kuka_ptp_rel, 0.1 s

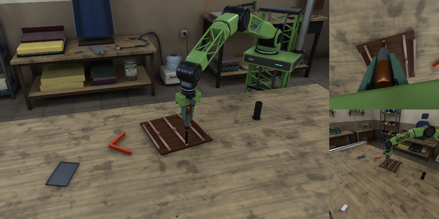R joints 0 66 49 0 65 119, 1144 3 167, 0 0 -100, 87 -48 0, 30. Torso joints 700. Base. Camera 2111 605 874, -69 -53 -50, -60 80 -1

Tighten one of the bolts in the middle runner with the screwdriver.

GRIP(19.8)
